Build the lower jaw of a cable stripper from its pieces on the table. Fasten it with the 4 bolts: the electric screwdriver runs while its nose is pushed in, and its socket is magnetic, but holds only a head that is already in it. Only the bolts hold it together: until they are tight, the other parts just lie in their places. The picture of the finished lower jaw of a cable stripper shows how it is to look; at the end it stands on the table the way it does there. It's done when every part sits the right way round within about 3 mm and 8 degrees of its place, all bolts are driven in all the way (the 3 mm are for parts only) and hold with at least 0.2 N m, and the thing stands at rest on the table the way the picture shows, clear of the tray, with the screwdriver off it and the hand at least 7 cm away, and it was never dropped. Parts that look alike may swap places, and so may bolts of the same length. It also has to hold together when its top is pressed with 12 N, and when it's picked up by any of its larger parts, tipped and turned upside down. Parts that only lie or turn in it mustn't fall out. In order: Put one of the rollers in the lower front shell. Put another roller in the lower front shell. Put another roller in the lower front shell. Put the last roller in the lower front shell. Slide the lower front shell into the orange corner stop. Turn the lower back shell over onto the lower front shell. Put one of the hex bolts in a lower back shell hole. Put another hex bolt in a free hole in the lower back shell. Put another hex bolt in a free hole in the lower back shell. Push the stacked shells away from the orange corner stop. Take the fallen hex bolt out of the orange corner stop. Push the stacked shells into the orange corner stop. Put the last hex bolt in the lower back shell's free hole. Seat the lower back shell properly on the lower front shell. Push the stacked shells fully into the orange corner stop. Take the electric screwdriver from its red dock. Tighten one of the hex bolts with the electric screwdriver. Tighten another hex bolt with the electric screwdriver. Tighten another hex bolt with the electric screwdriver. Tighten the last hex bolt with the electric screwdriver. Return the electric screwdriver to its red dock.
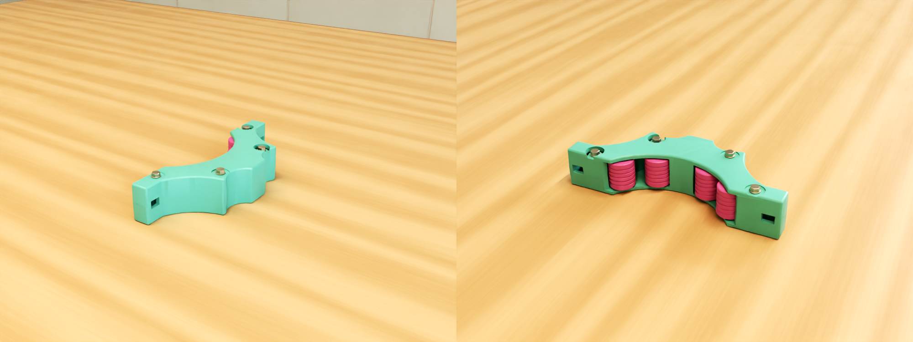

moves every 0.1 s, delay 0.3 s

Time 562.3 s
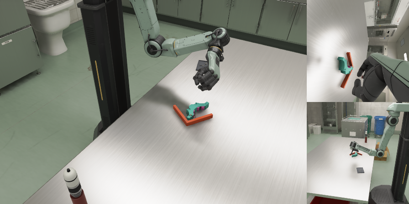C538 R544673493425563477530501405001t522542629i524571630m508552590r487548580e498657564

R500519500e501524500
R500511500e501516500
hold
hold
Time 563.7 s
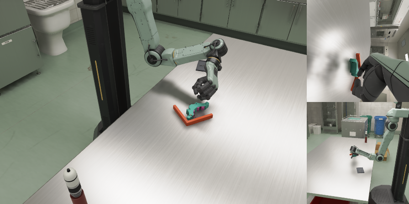C538 R545684494427564476532501405001t522542629i524571630m508552590r487548580e497669565

R518501529505486490500
R518501529505486490500
R517502528506486490500
R516501529507486490500
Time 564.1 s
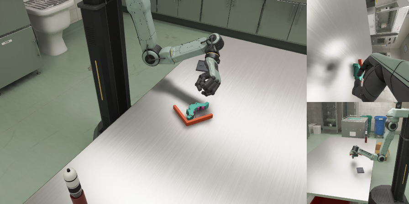C538 R553684504439573468548501412001t522542629i524571630m508552590r487548580e491670569

R514500530508486491500
R513500530508486491500
R513500530508486492500
R512501530509485492500
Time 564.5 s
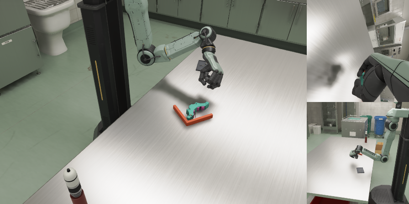C538 R561685517458583464566500425001t522542629i524571630m508552590r487548580e484671571

R511501530510485492500
R509502531510486493500
R507502532510486494500
R506501531511486494500
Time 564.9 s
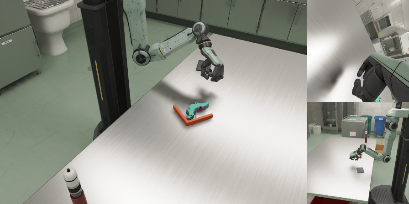C538 R566685528474591466579500439001t522542629i524571630m508552590r487548580e478672573

R505502530511485495500
R504502530511485495500
R503503531511486496500
R502502532512486496500
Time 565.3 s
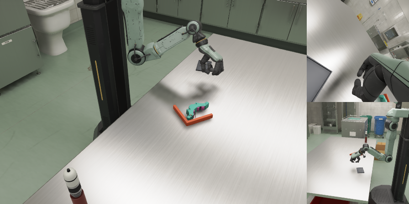C538 R570686545491597478592500461001t522542629i524571630m508552590r487548580e470672574

R501502532512485497500
R500502531512485498500
R500502530512486498500
R500502529512486499500
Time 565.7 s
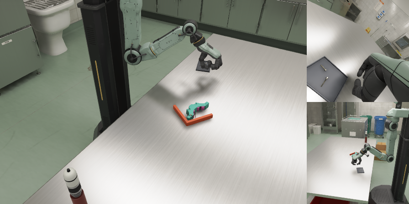C538 R572687558499600491598499479001t522542629i524571630m508552590r487548580e467672574

R499503527511486500500
R499506522510489500500
R500507516508492500500
R500507510505495500500
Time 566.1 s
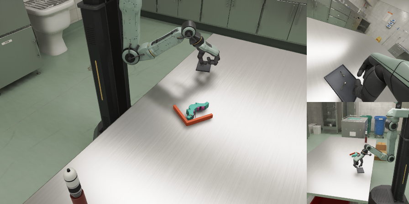C538 R572688574501600509600498504001t522542629i524571630m508552590r487548580e465672575

R500506504
R500504501
hold
hold
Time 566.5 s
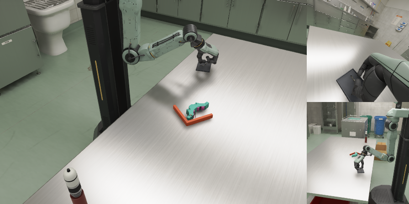C538 R571691580500598519599497515001t522542629i524571630m508552590r487548580e465672575

hold
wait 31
R499500501500502500500
R499500502500506499500
R499501503500510499500
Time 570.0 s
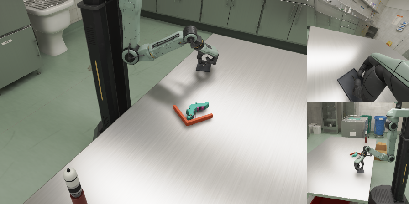C538 R571691580500598519599497514001t522542629i524571630m508552590r487548580e465671575

R498501504500514499500
R498502504500514499500
R499504504499511499500
R500505502499506499500
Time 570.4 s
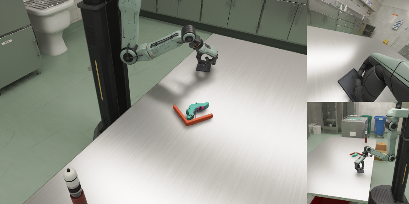C538 R571692581502598519600497506001t522542629i524571630m508552590r487548580e461671575

R500506501
R500505500
hold
R500501500
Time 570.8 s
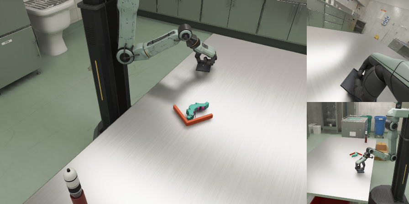C538 R571693582506598517599496489001t522542629i524571630m508552590r487548580e456670574

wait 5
Rt500504500i500496500
Rt500505500i501495500
Ri501495500
Rt500503500i501495500
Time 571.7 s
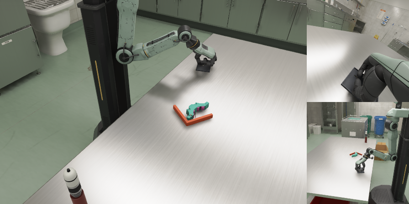C538 R571694582506598517599495489000t522542628i524571630m508552590r487548580e456670574

Rt500503500i500496500
hold
Rt500499500
Rt500501499i500497498m500500497r500500497
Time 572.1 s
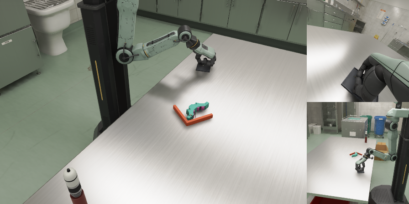C538 R571694583506598517599495489000t522547628i525565631m508552590r487548580e455670574

Rm500499496r500500496
Rt500502499m500500496
Rm500500496r500500497
Rm500500496r500500497
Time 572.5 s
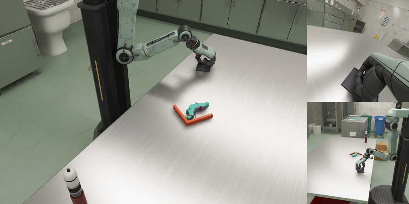C538 R571694583506598517599495489000t522547628i525563630m508552588r487549578e455670574

Rm500500496r500500497
Rr500501497
Rm500501498
Rr500501499
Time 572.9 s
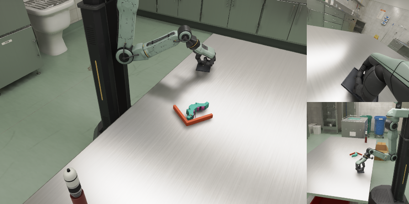C538 R571694583506598517599495489000t522547628i525563630m508552583r487549574e455670574

hold
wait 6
R501499500i500498499
R501496499m500500501r500500501
R502492495498499500500t500501500i500499500m500500502r500500502
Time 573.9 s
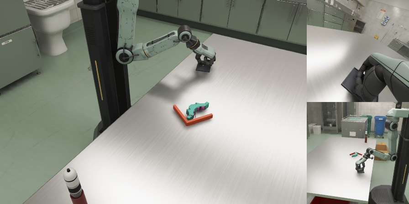C538 R571694583506598517599495489000t522547628i525563630m508553580r487550571e455670574

R503488488495496500500m500500503
R505485481492494501500r500499502
R507484473490492501500m500500502r500499502
R507485468487490501500m500500502
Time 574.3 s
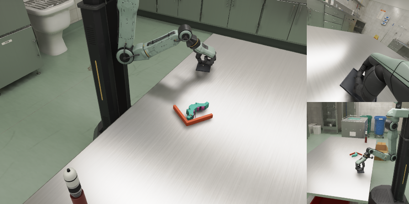C538 R571693582506598516599495490000t522547628i525563631m508553581r487550572e457671574

R505485465486489500500r500500502
R503486464486489499500m499500502
R500487464486490499500
R498489464485490499500
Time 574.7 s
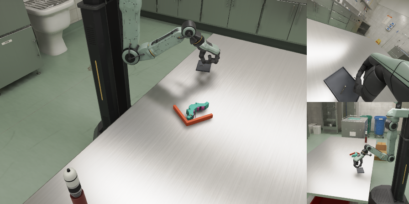C538 R574685568505600499600495505000t522548629i525563631m509553584r487549575e468672574

R497491464485489498500
R497493464486489497500
R495495463486489496500
R493496464486489496500r500500501
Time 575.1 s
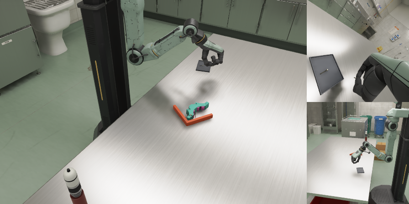C538 R574680551509597479597496523000t522548629i525563631m508552586r487549576e473672574

R491497464486490495500
R488497463487490495500
R485497462487489494500
R484498462487489493500
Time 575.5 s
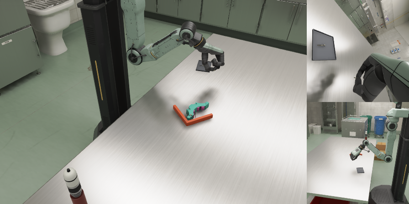C538 R572677534521590462591496540000t522548629i525563631m508552586r487549577e471672575

R482499462487490493500
R480500462488490493500
R479502463489490493500
R478503464489490492500
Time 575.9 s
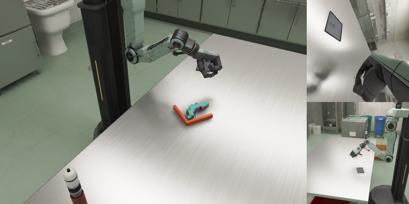C538 R567676519535580452584496554000t522548629i525563631m508552586r487549577e470672576

R477504465489489492500
R476505465489489491500
R474506465490490491500
R472507466491490491500
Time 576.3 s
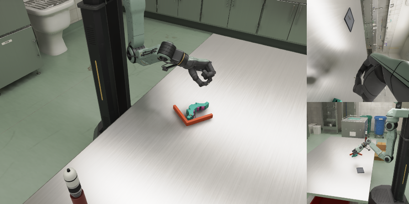C538 R557676500555564447572496569000t522548629i525563631m508552586r487549577e473672576

R471509467491489490500
R472510469492490490500
R475510473494491492500
R480510480495493495500
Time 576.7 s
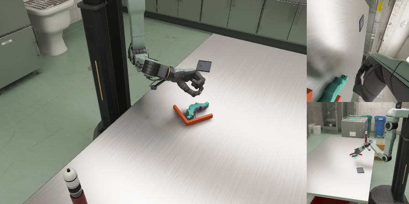C538 R546678485573546449558496581000t522548628i525563631m508552586r487549577e475672566

R488510488497496497500
R495509495499498499500
R499506498
R501504499
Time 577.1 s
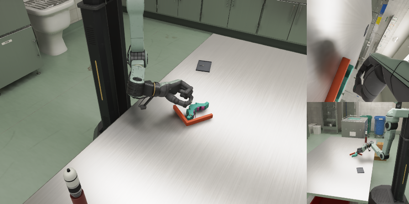C538 R537681475584532455548497588000t522548628i525563631m508552586r487549577e474671557

hold
hold
hold
hold
